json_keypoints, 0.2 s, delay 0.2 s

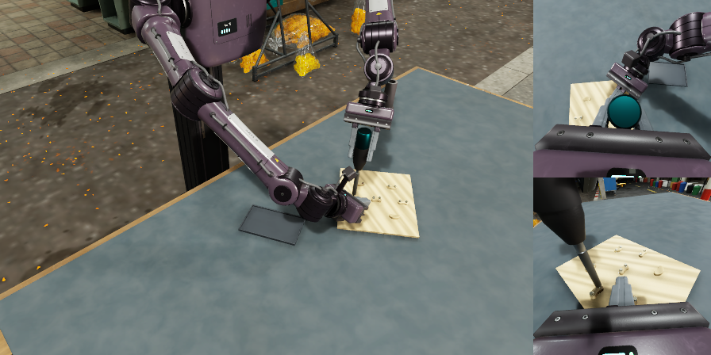R 650 -13 22, 10 88 -47, 99 -11 1, 0. L 614 -15 158, 26 -50 -82, -89 -45 0, 35. Base. Camera 1070 -746 772, -57 52 -64, 68 73 -1
{"right": {"points": [637.8, -117.8, 78.2, 640.0, -11.6, 21.6, 659.9, -13.8, 21.7]}, "left": {"points": [583.8, 45.8, 257.3, 590.1, -27.1, 158.3, 638.9, -2.3, 158.3]}, "base": [0.0, 0.0, 0.000]}

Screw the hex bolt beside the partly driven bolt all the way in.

{"right": {"points": [636.7, -117.4, 72.5, 638.5, -11.9, 14.4, 658.4, -14.2, 14.4]}, "left": {"points": [584.5, 45.5, 255.5, 606.4, -20.2, 157.0, 624.3, -11.1, 157.0]}}
